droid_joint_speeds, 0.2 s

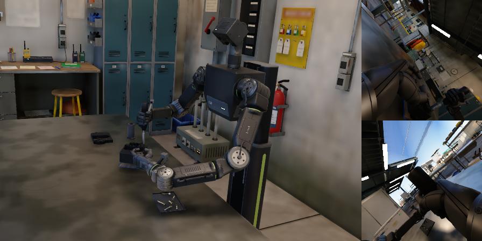R joints 5 44 -21 112 139 -37 -8, 427 -92 239, -25 97 7, 96 23 18, 0, tips 31 55 86, 16 29 61, 4 28 61, -7 24 58, -17 23 57. L joints 27 25 -29 66 140 -64 -6, 533 88 159, -36 -90 24, -93 37 0, 9, tips 15 -24 90, 14 -55 92, 5 -36 62, -8 -34 55, -18 -33 50. Torso joints 711. Base. Camera 1020 1390 699, -43 -86 -28, -90 43 6

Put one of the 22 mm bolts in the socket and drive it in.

[-0.02, -0.03, 0.01, -0.05, 0.00, -0.04, -0.05, 1.00, 0.000, 0.000, 0.000, 0.000, 0.000, 0.000, 0.000, 0.000, 0.000, 0.000, 0.000, 0.000, 0.000, 0.000, 0.000, 0.00, 0.00, 0.00, 0.00, 0.00, 0.00, 0.00, 0.88, 0.000, 0.000, 0.000, 0.000, 0.000, 0.000, 0.000, 0.000, 0.000, 0.000, 0.000, 0.000, 0.000, 0.000, 0.000, 0.000, 0.000, 0.000, 0.00]
